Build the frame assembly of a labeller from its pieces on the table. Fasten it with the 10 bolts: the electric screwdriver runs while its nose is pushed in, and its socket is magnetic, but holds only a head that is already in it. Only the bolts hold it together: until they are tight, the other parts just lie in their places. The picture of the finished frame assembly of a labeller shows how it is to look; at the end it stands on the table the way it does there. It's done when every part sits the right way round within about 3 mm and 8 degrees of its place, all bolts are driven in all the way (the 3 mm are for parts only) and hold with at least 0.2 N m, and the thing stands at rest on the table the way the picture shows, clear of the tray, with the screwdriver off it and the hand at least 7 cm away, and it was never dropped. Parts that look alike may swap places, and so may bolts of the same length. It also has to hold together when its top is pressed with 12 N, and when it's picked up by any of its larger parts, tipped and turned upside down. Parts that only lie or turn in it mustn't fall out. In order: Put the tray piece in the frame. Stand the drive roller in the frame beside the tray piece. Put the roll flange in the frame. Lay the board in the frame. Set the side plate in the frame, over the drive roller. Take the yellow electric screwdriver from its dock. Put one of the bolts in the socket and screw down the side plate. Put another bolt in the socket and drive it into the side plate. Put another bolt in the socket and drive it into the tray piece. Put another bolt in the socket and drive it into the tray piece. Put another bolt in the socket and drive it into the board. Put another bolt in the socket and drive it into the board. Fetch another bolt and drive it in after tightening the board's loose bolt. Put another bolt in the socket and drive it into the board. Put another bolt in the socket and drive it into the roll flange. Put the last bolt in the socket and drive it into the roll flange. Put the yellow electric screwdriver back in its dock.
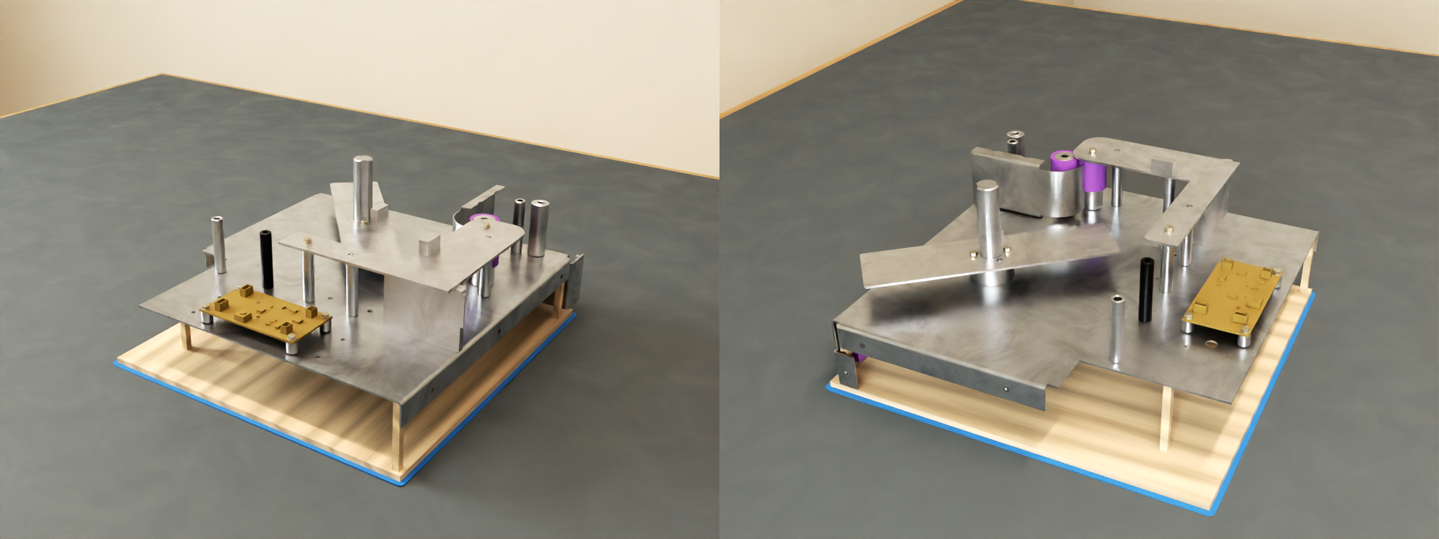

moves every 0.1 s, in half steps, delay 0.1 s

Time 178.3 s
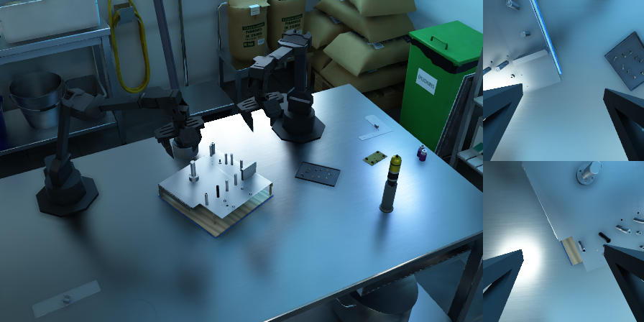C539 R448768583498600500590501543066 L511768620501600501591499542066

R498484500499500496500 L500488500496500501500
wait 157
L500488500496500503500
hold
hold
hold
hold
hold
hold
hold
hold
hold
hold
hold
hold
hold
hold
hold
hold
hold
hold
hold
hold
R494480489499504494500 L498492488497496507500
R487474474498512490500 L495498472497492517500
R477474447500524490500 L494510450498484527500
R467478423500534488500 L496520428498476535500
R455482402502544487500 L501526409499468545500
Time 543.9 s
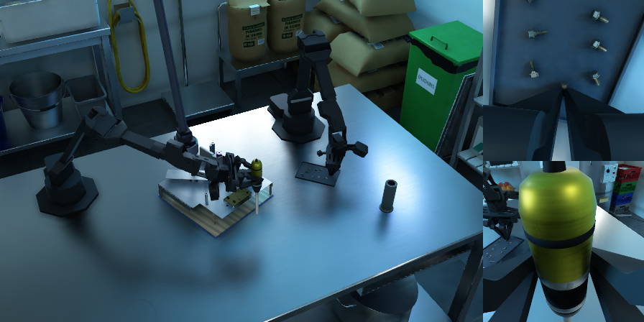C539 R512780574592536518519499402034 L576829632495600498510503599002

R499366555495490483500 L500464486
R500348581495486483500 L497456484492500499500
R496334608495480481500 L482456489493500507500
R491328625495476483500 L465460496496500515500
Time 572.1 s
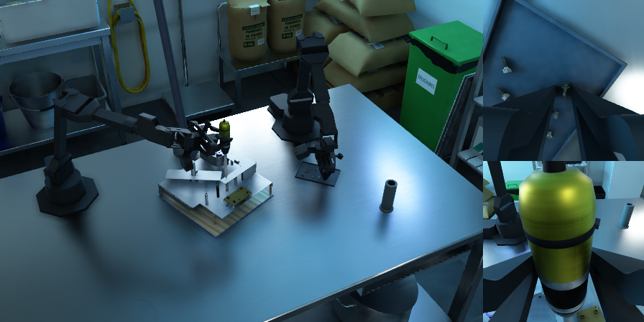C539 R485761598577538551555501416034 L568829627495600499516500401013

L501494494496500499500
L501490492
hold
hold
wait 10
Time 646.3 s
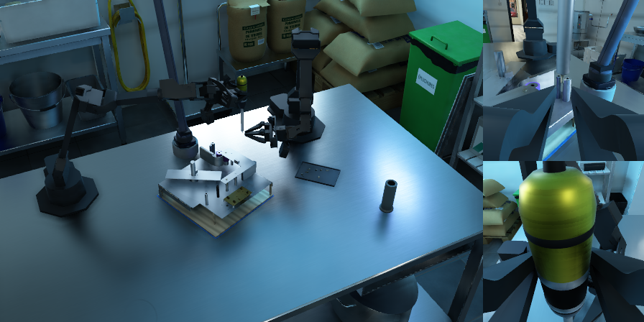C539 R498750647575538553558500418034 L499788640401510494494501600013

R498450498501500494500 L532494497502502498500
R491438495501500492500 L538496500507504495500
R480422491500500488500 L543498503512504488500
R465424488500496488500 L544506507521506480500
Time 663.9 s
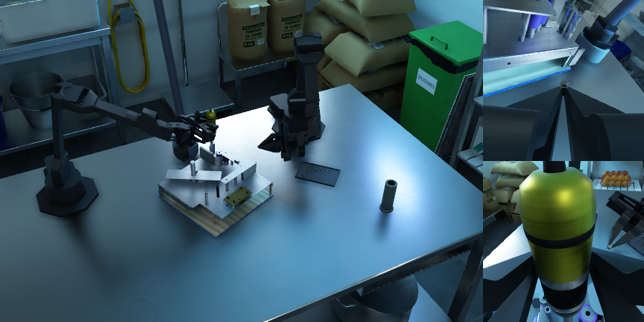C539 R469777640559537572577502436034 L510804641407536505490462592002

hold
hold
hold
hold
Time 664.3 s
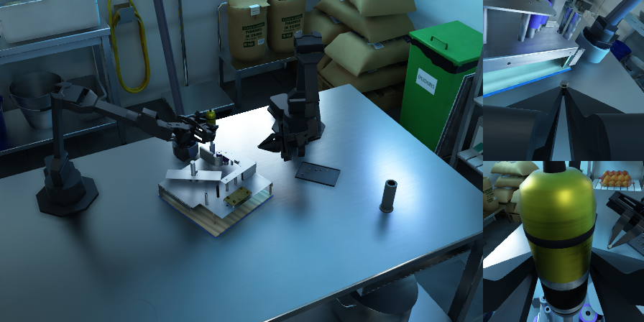C539 R469777640559537572577502436034 L510804641407536505490462592002

hold
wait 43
R498500500498500500500 L499490496496500503500
R498466500499500492500 L495486497493500505500
R498438502500500488500 L491480495488500510500
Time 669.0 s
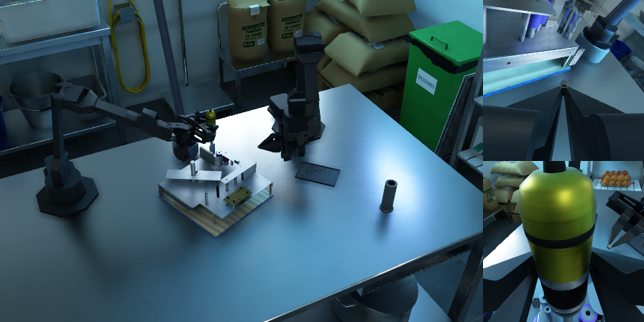C539 R469777640559537572577502436034 L510804641407536504490462592002

R498430502 L487474494482500515500
R501426504500500488500 L485468492477500520500
R502412502 L482460491472500525500
R502400502502500487500 L482456487468498526500
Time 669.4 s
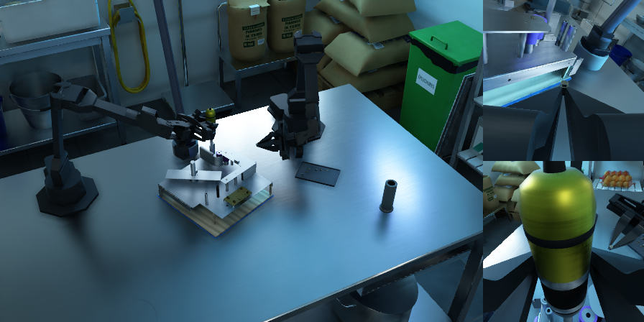C539 R469774640559537572577502436034 L508800640404528501493473596002

R501392506498500486500 L482454487464498528500
R505394507496500487500 L482456487464496526500
R518404511494502491500 L482460489468496524500
R533414513495504495500 L482466491475496518500
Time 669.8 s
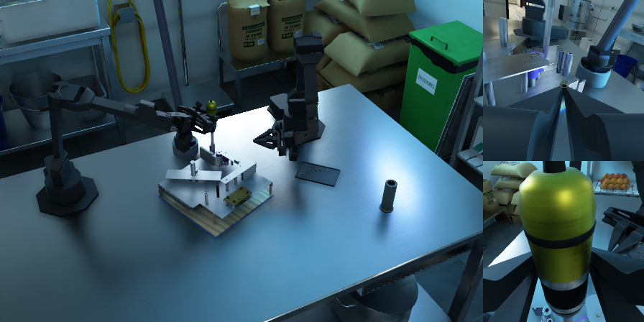C539 R471766640559539571576501435034 L505794638401514496494492599002

R553418515493510497500 L481470493480496514500
R576428516493516497500 L479476495485496509500
R598426518493524495500 L477480496
R609418520496528490500 L475484498494498501500
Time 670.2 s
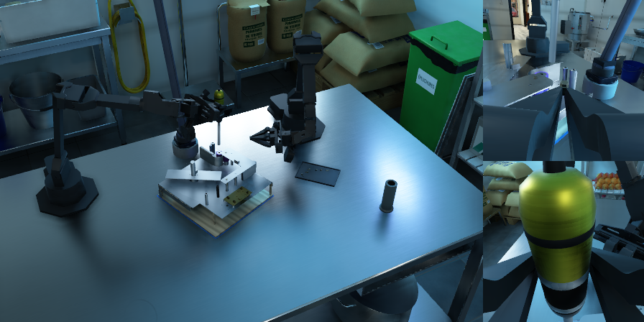C539 R481758642563543565571501430034 L502791637401508493493499600002

R605408521500530486500 L475486498
R587410520503528481500 L476486500
R562424516503522481500 L478486500
R539448512503514483500 L480486499
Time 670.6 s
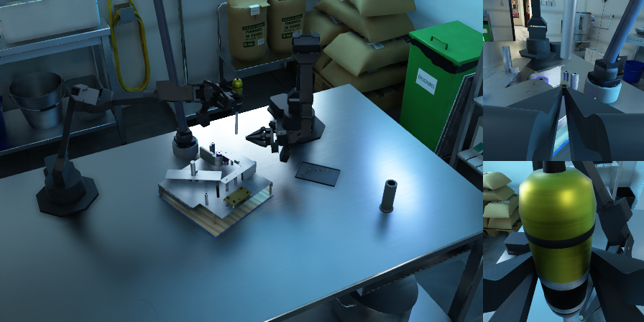C539 R496750645574540554559500419034 L499791637401509493493499600002

R519474507504506489500 L482486501
R503480504 L486486500
R492462501504500489500
R486450498 L496488499
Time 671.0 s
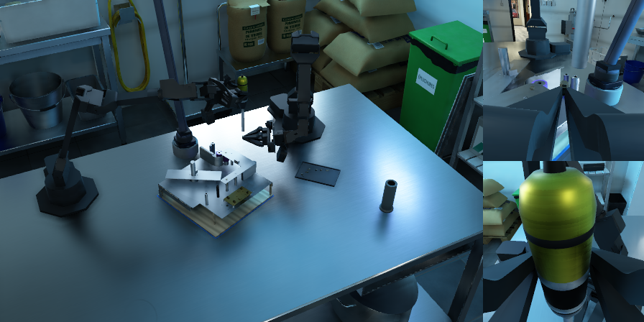C539 R498751646576539553558499418034 L496791637401509493493500600002

R487444498 L498490498498500500500
R489444498502502489500
hold
hold
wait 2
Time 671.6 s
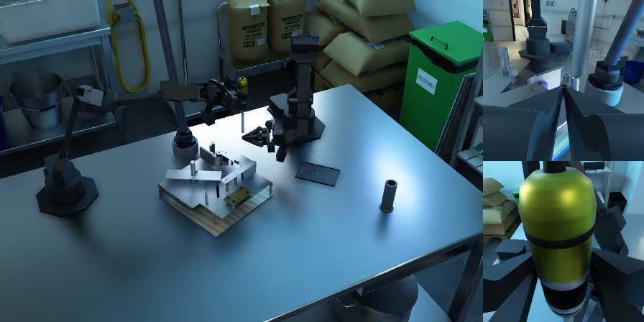C539 R498752646576539553558499418034 L496791637401509493493499600002

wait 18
L498490500496500501509
L499486504
L500484510
L500482514
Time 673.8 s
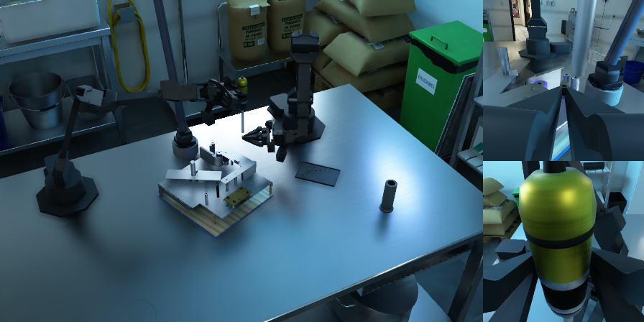C539 R498752646576539553558499418034 L496790637401509493493499600002

L500482514496502501500
L500482512496502501509
L500482510
hold
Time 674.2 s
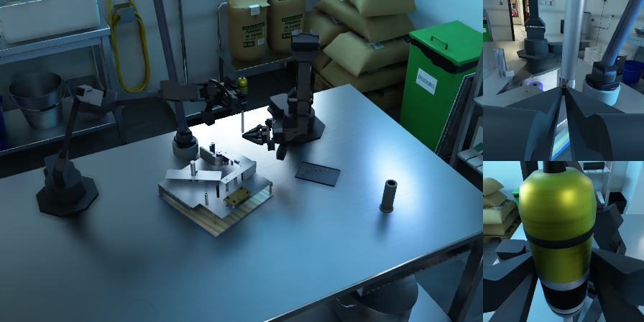C539 R498752646576539553558499418034 L496790639401509493493499600003

L501486506496500503500
L500488502
L500490498
hold
hold
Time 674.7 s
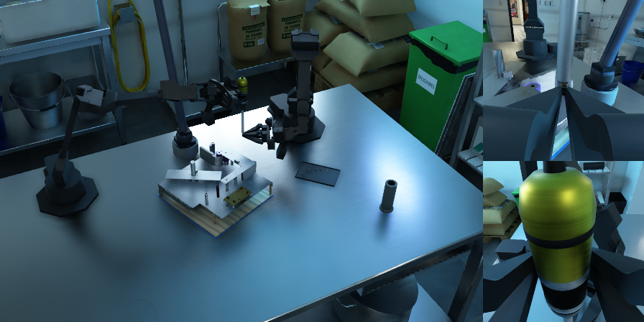C539 R498752646576539553558499418034 L496789639401509493493499600003

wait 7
L500486498
L499480496494500501500
L499478496
L500474498492500501500
L500474498
L500472498
L499472496492500503500
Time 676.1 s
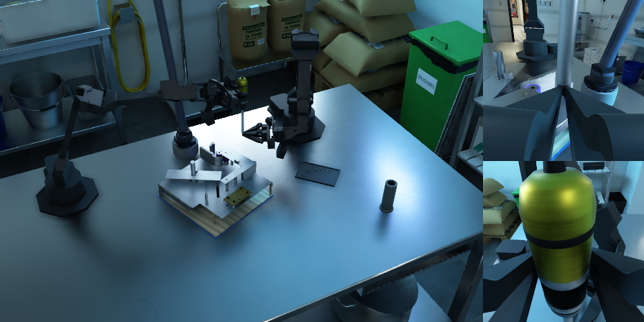C539 R498752646576539553557500418034 L496788640401509494493499600003

L499472496
L499474496
hold
L499478496
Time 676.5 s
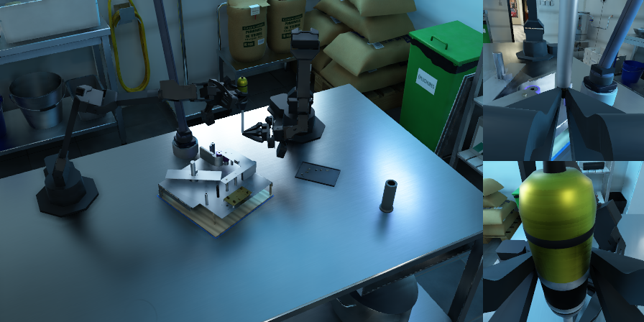C539 R498752646576539553557500418034 L496788640401509494494499600003

L499482496494500503500
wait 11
R489448498 L499482496494500503490
R492456499503500491500 L499478496
R494464499501500494500 L500474498492500503500
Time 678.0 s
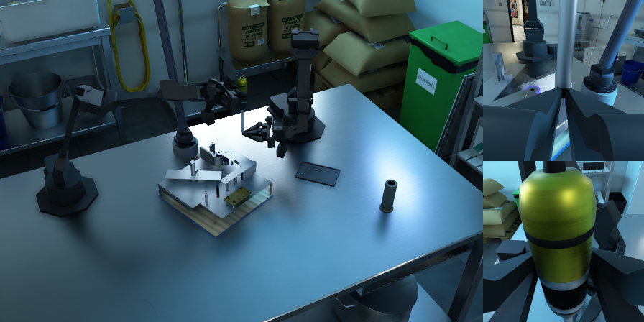C539 R498752646576539553557500418034 L496788640401509494494500600002

R496476499 L500468498490500504500
R496488499500500498500 L500462498489502504500
R498500498498498500500 L498456498487502506500
R500510498 L498454498487502508500
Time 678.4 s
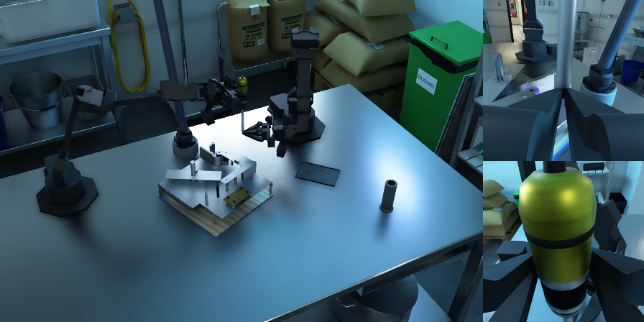C539 R498751647576538553557500418034 L496787640401509494494500600002

hold
hold
R501512494496500501500
R501504492 L499468494491498506500
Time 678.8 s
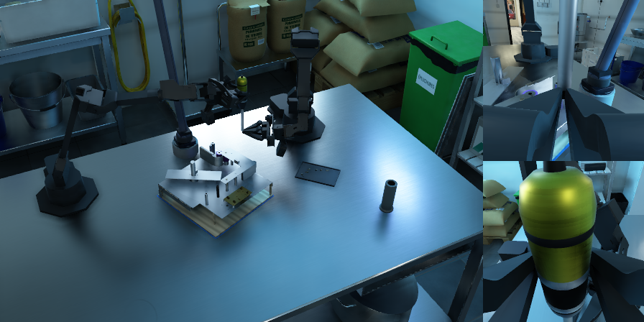C539 R498751647575538554558500419034 L496786640400508495495501600002

R497484492497502496500 L499478494492498503500
R495468493499502494500 L501488492496498501500
R495456493501502492500 L501494492498496500500
R493452493500502490500 L501496494
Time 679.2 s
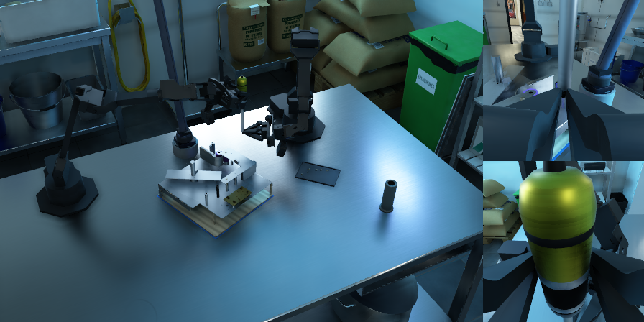C539 R498751647575538553558500418034 L496787640401509495495500600002

hold
L499492496
R493450495
hold
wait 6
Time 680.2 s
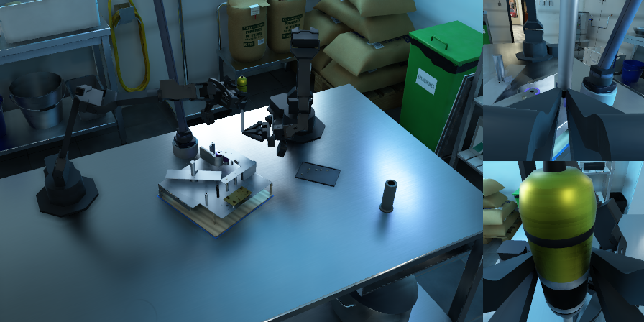C539 R498751647576539553558500418034 L496787640401509494494500600002

hold
R493450495502500489500
L500492498498498502514
R491448497 L500490498496500501509
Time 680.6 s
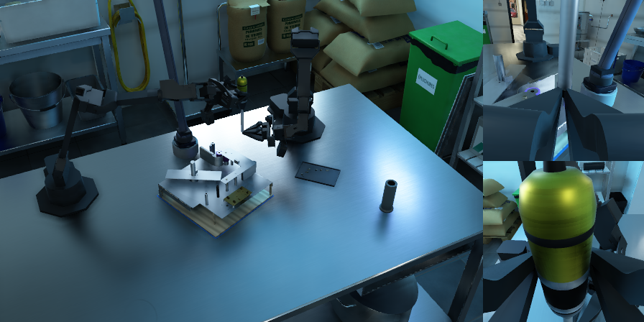C539 R498751647575539553557500418034 L497787640401509494494500600000

R492446499 L498492500
L498492502
hold
L498494500
L500500500498500500505
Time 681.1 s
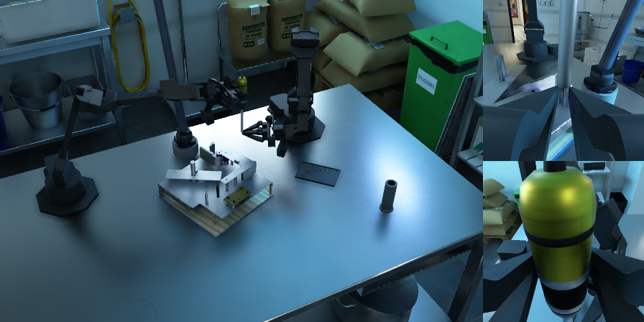C539 R498751647575539553558500418034 L497787640401509493493500600008

L502504502
L507508503500500500500
L511508504
L514506502
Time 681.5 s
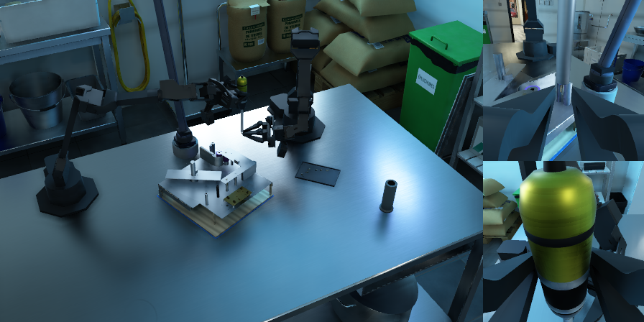C539 R498751647575539553558500418034 L497788640401510494494501600013

L513502502
L510500500
L506496499498500500500
L502492498496500501500
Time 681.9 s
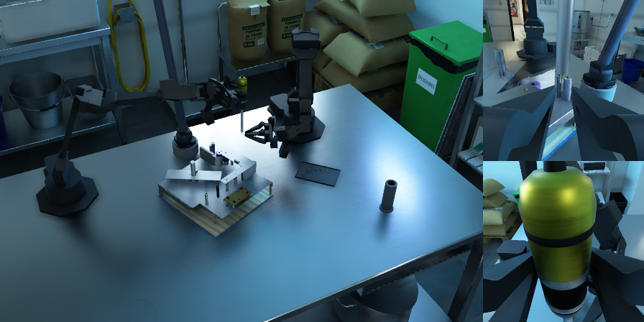C539 R498751647575539553558500418034 L499789640401510493493500600013

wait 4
R492446499
hold
hold
hold
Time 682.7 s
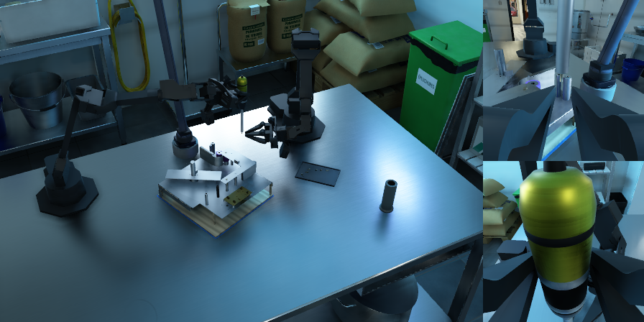C539 R498751647575539553558500418034 L499789640401510493493500600013

hold
hold
hold
hold
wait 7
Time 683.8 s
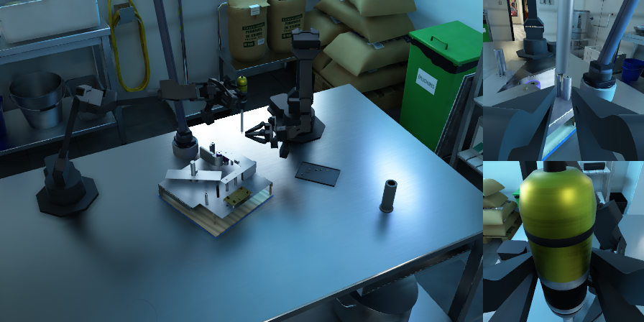C539 R498751647575539553558500418034 L499789640401510493493500600013

hold
hold
hold
hold
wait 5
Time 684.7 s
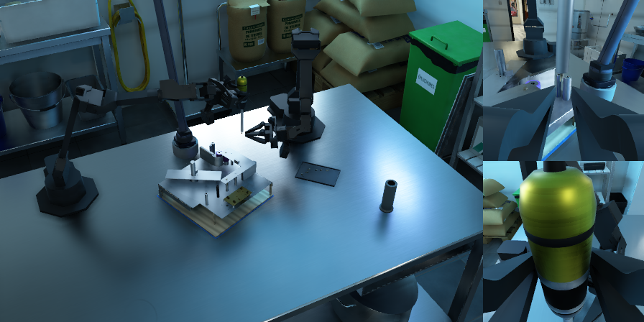C539 R498751647575538553558500418034 L499789640401510493493500600013

hold
hold
hold
hold
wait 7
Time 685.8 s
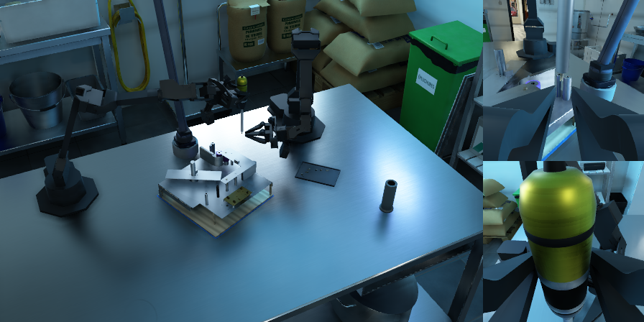C539 R498751647575538553558500418034 L499789640401510493494500600013

hold
hold
hold
hold
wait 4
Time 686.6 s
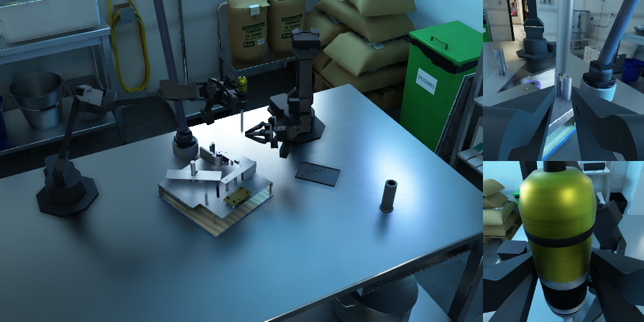C539 R498751647575538553558500418034 L499789640401510493494500600013

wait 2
L504490497
R496452501503500491500 L510492496
R498454500501500492500 L518492497
R498450500 L528494497500500498500
R494444499 L537496502503502495500
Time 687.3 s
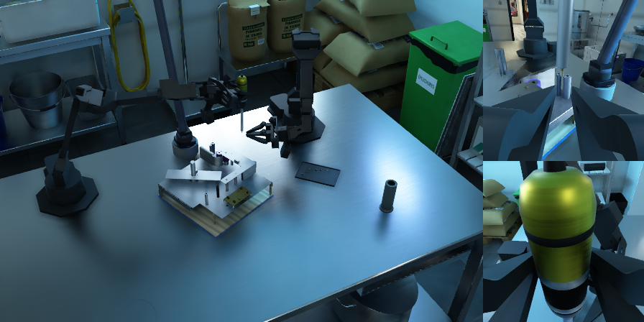C539 R498750647576538553558499418034 L501789640401510493493500600013

R481428497500498490500 L544498507508504488500
R464422494502494487500 L546500510513506482500
R444432493502490489500 L547510512519506470500
R419442489503484491500 L547522514528504461500
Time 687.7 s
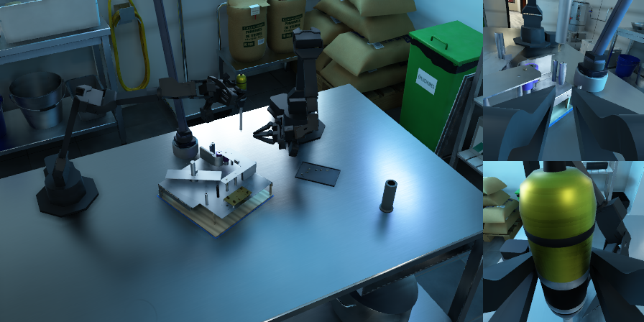C539 R496749647574539555560499420034 L508791642402519498496490599013

R394456488503476495500 L551536516536500449500
R381470490505470495500 L560544516541496440500
R371482492509468490500 L569548515542490434500
R375496495510470488500 L581550509541482430500
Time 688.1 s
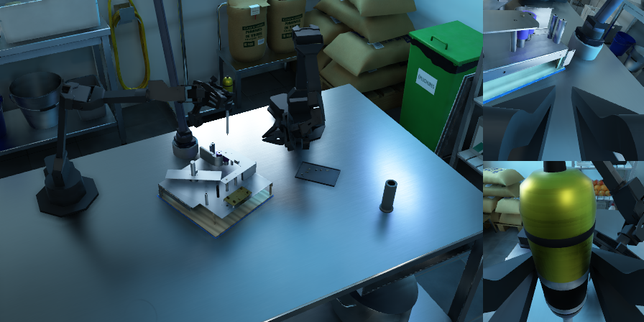C539 R480752645564541565572499430034 L516799646412546505488466593013

R392510500512476490500 L591552501536474427500
R417520502512484490500 L602554493532468426500
R444524503510490490500 L612556489526462427500
R465526500 L621558483522458425500
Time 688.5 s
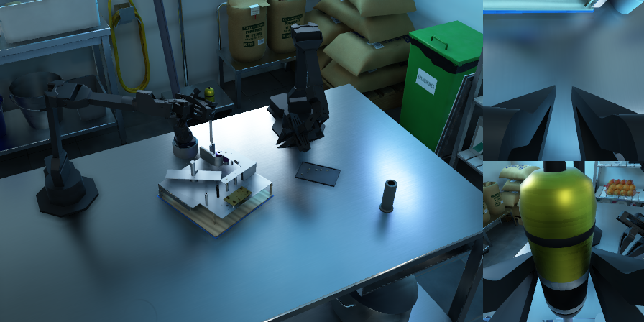C539 R467762645556538574580500439034 L531809647435576508458456579013

R484530499505500495500 L628560480518456426500
R493526497506502497500 L633556473510456427500
R500514498 L634546467502456431500
R504506497 L628536464495460436500
